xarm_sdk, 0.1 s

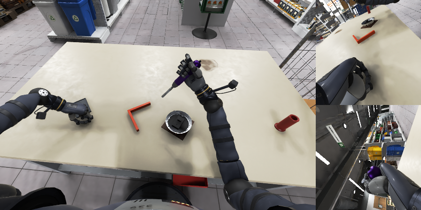R 553 -54 1077, -8 70 71, 99 15 -4, 0, tips 34 60 105, 20 36 72, 6 35 71, -9 32 64, -22 31 61. L 438 399 754, -21 -8 -97, -38 93 1, 0, tips 18 -40 104, 19 -54 106, 7 -44 65, -10 -42 57, -22 -41 52. Base. Camera 125 5 1359, 60 4 -80, 7 -100 0
right.set_servo_cartesian([553.3, -54.3, 1076.6, -3.6, -44.5, -78.6])
right.set_gripper_position(0)
right.move_thumb(33.6, 59.6, 105.4)
right.move_index(19.8, 36.0, 72.4)
right.move_middle(5.5, 35.1, 71.3)
right.move_ring(-9.0, 32.0, 64.3)
right.move_little(-21.7, 30.9, 60.9)
left.set_servo_cartesian([438.3, 399.4, 754.0, 179.6, -12.9, -157.8])
left.set_gripper_position(0)
left.move_thumb(18.0, -40.0, 104.4)
left.move_index(19.1, -54.3, 105.8)
left.move_middle(6.5, -44.2, 64.6)
left.move_ring(-10.1, -42.1, 57.1)
left.move_little(-21.7, -41.4, 52.0)
base.move(0.0, 0.0, 0.0)

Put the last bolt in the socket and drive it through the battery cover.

right.set_servo_cartesian([552.9, -54.1, 1077.5, -3.6, -44.6, -78.6])
right.move_thumb(33.9, 74.1, 96.2)
right.move_index(21.5, 44.0, 51.4)
right.move_middle(5.5, 43.1, 51.3)
right.move_ring(-10.1, 40.8, 53.1)
right.move_little(-22.4, 41.6, 49.7)
left.set_servo_cartesian([438.4, 399.5, 758.8, 179.6, -12.9, -157.8])
left.set_gripper_position(4)
left.move_thumb(18.0, -40.8, 104.3)
left.move_index(19.1, -53.9, 105.7)
left.move_middle(6.5, -44.3, 64.6)
left.move_ring(-10.5, -41.7, 57.4)
left.move_little(-21.1, -40.8, 52.4)
